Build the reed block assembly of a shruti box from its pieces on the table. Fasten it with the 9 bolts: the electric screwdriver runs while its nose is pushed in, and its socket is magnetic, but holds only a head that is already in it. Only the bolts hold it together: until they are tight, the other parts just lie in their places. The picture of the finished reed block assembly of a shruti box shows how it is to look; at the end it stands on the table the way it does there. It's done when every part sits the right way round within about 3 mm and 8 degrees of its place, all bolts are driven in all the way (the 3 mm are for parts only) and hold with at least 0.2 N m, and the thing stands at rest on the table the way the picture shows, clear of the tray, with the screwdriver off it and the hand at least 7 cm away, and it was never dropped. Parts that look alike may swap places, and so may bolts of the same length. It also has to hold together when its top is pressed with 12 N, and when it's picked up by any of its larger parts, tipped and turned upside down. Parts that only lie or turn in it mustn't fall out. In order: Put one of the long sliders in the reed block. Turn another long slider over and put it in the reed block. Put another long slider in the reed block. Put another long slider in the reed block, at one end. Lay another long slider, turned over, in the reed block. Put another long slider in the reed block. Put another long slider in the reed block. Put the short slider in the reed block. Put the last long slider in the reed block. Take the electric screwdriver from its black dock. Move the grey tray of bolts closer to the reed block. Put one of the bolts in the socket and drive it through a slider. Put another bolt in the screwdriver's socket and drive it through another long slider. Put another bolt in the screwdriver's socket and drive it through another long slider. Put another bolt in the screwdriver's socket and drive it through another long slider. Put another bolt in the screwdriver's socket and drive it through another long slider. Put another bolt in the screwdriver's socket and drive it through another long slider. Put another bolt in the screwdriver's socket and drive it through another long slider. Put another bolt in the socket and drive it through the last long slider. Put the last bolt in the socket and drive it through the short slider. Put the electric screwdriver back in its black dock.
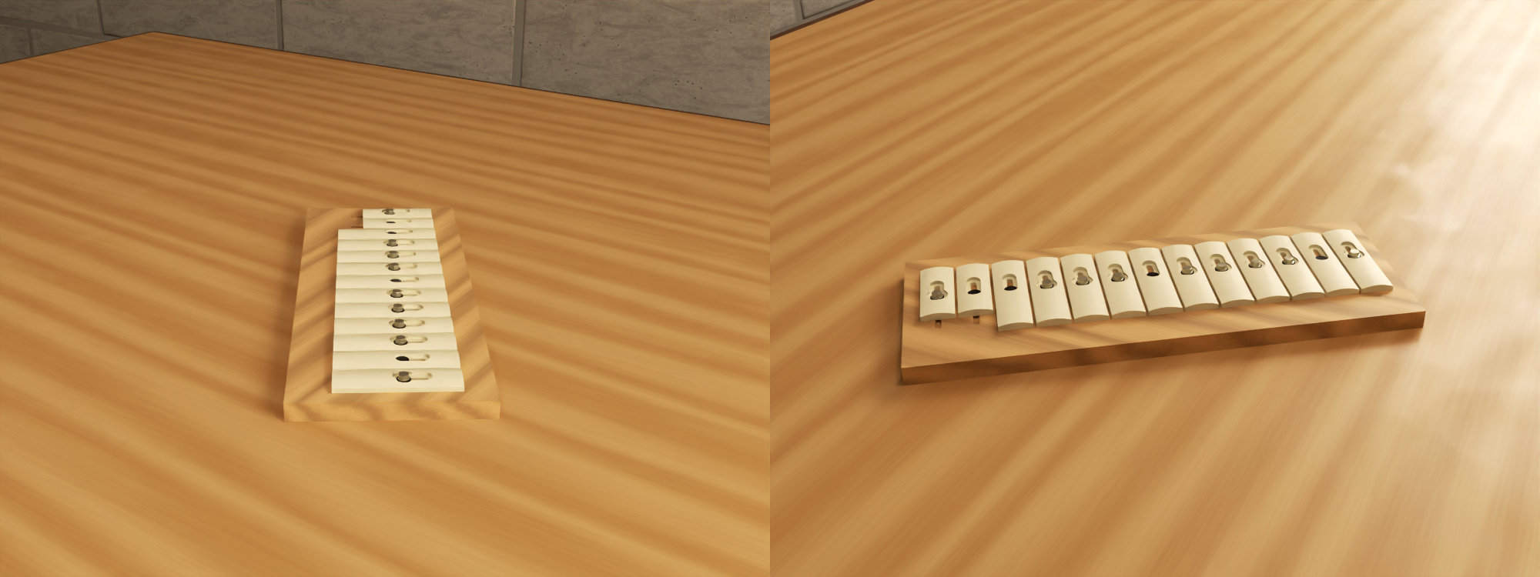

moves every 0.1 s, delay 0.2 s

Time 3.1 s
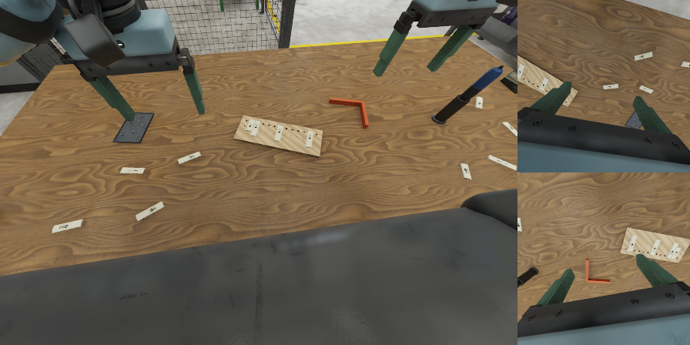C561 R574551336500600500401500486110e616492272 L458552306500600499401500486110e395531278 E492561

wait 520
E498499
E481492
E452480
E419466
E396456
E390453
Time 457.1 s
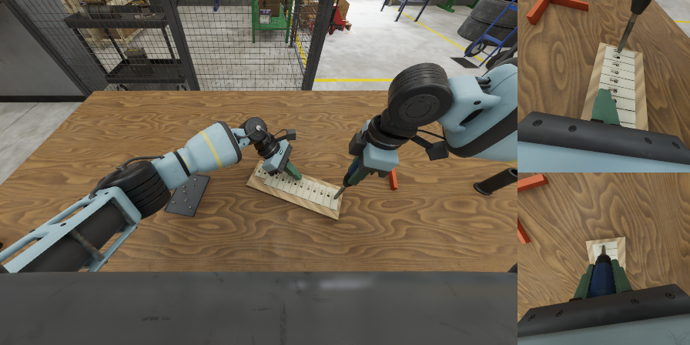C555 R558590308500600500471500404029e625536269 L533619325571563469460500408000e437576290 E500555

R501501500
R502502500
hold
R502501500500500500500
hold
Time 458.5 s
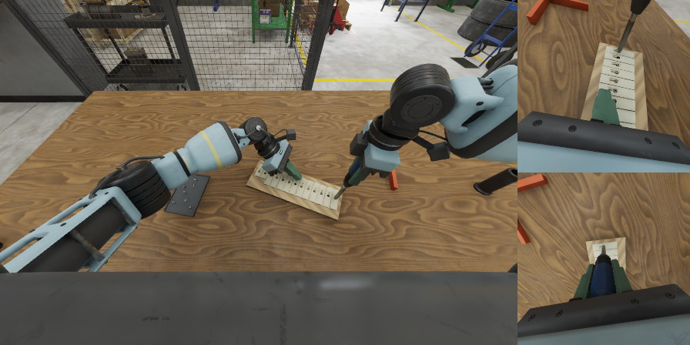C555 R559591308500600500471500404029e626536269 L533619325571563469460500408000e437576290 E500555

hold
hold
hold
hold
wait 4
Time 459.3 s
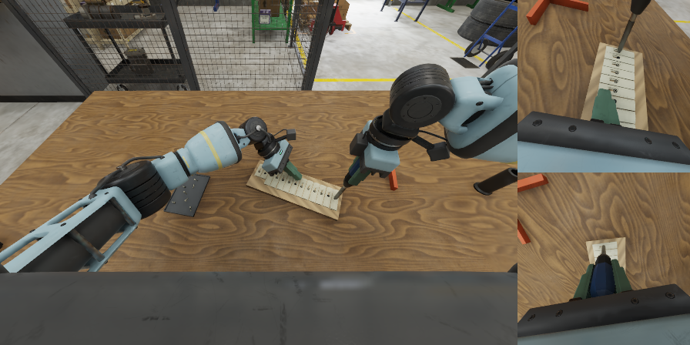C555 R559591308500600500471500404029e625536269 L533619325571563469460500408000e437576290 E500555

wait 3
R500502500
R500504500
hold
R500503500
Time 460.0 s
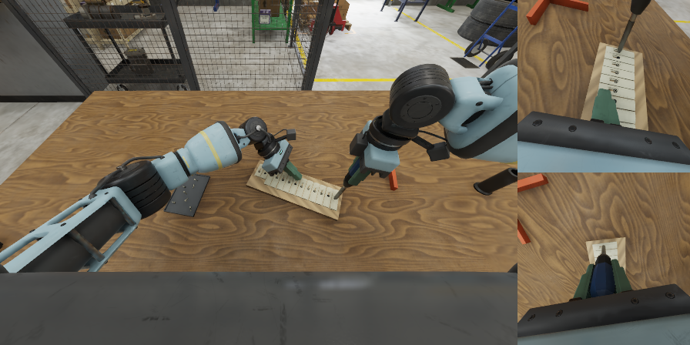C555 R559591308500600500471500404029e625536269 L533619325571563469460500408000e437576290 E500555

R500504500
hold
hold
R500504500
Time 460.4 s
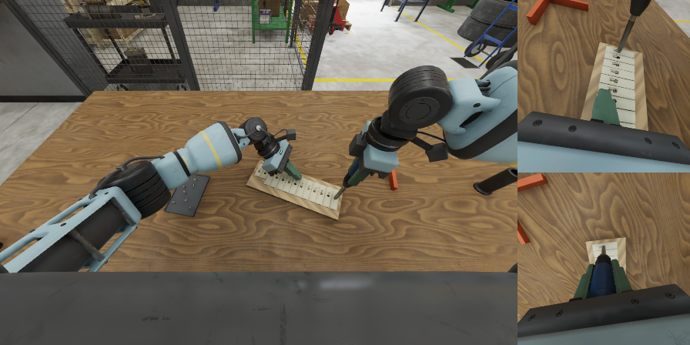C555 R559591308500600500471500404029e625537269 L533619325571563469460500408000e437576290 E500555

hold
hold
hold
hold
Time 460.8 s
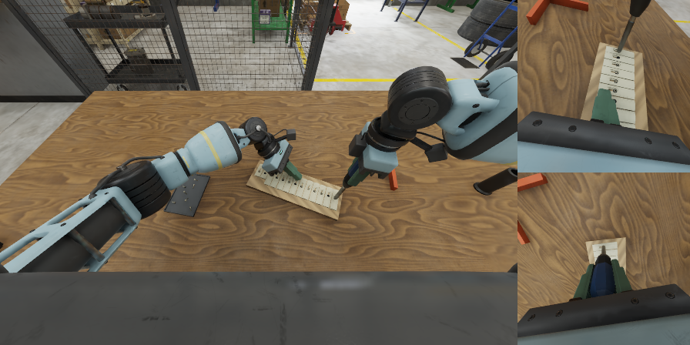C555 R559591308500600500471500404029e625537269 L533619325571563469460500408000e437576290 E500555

Re500524500
R500504500
R501505500
hold
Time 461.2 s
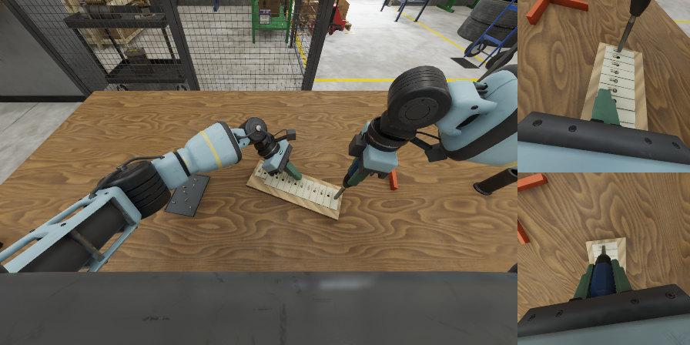C555 R559592308500600500471501404029e625540269 L533619325571563469460500408000e437576290 E500555

hold
R500504500
hold
R500505500
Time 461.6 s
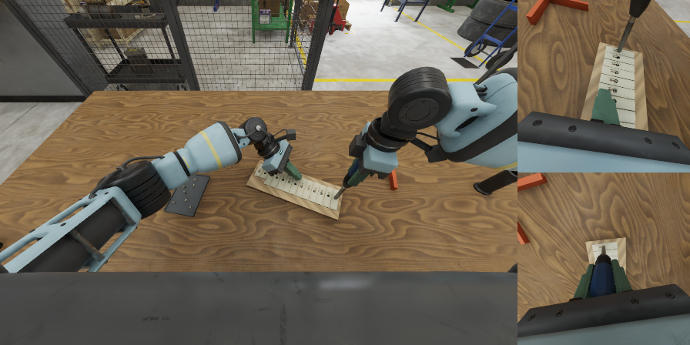C555 R559592308500600500471500404029e625542269 L533619325571563469460500408000e437576290 E500555

hold
hold
hold
hold
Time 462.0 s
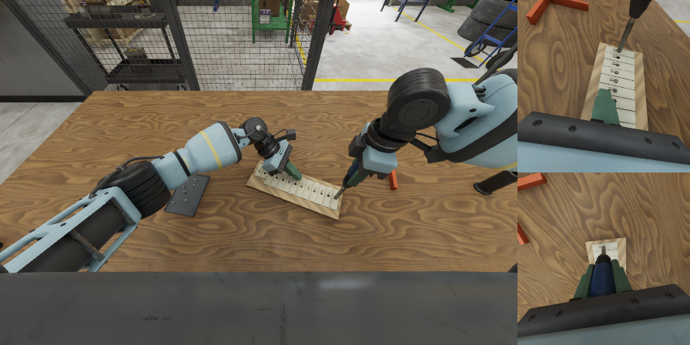C555 R559592308500600500471500404029e625543269 L533619325571563469460500408000e437576290 E500555

R500505500
hold
hold
hold
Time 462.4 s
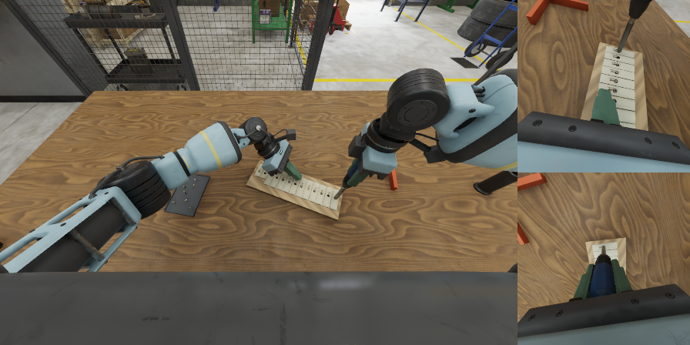C555 R559592308500600500471500404029e625543269 L533619325571563469460500408000e437576290 E500555

hold
hold
hold
hold
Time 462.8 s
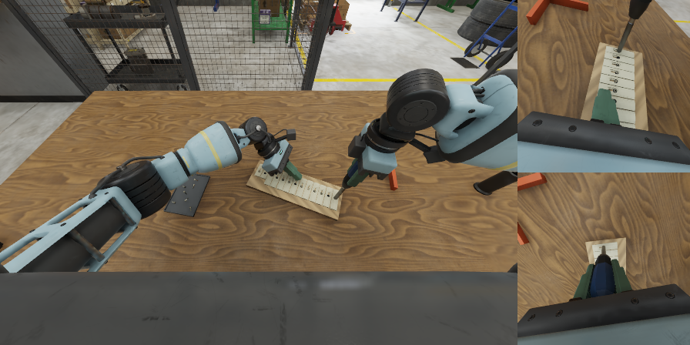C555 R559592308500600500471500404029e625543269 L533619325571563469460500408000e437576290 E500555

R500505500
hold
hold
hold
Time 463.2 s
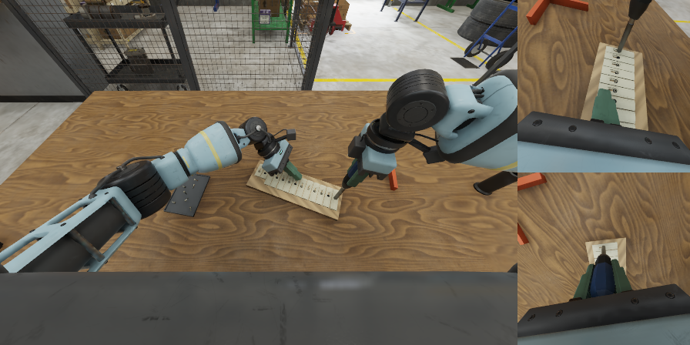C555 R559593308500600500471500404029e625543269 L533619325571563469460500408000e437576290 E500555

hold
hold
hold
hold
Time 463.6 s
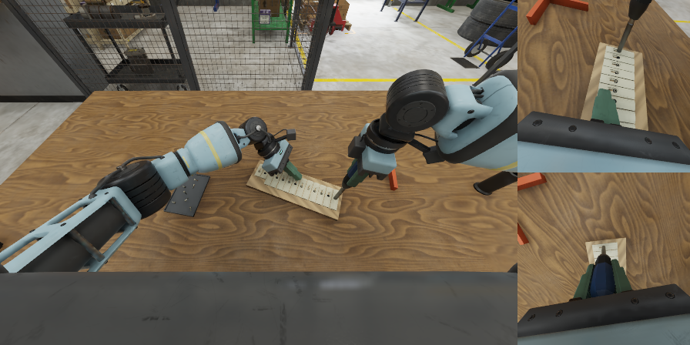C555 R559593308500600500472500404029e625543269 L533619325571563469460500408000e437576290 E500555

hold
R501505500
hold
hold
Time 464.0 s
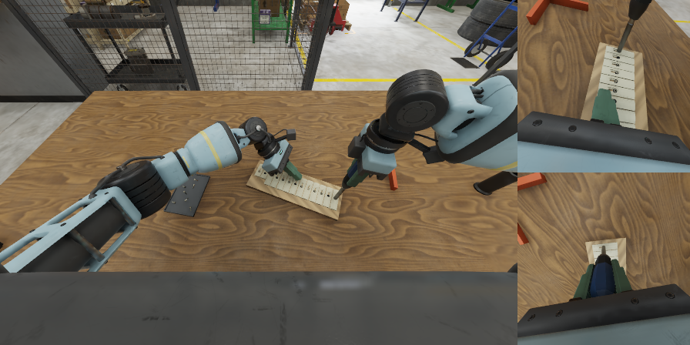C555 R559593308500600500472500404029e625543269 L533619325571563469460500408000e437576290 E500555

hold
hold
hold
hold
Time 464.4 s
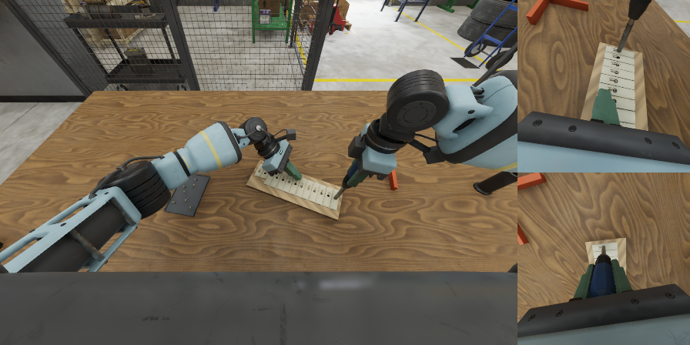C555 R559593308500600500472500404029e625543269 L533619325571563469460500408000e437576290 E500555

hold
hold
hold
hold
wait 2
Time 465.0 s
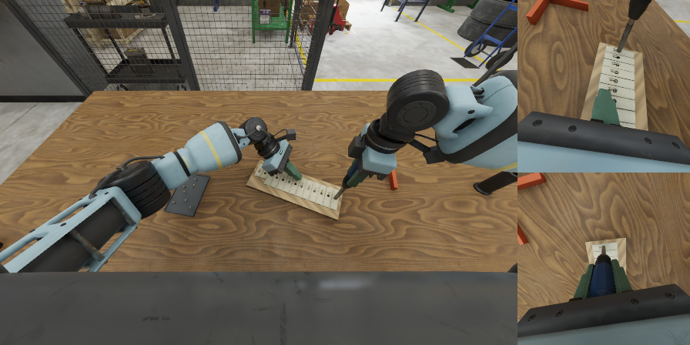C555 R559593308500600500471500404029e625543269 L533619325571563469460500408000e437576290 E500555

hold
hold
hold
hold
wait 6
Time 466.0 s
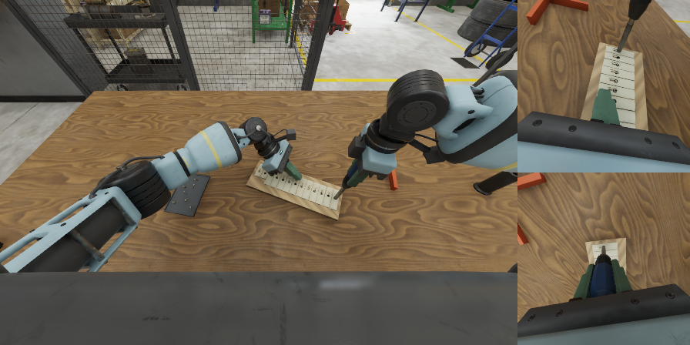C555 R559593308500600500471500404029e625543269 L533619325571563469460500408000e437576290 E500555

hold
hold
hold
hold
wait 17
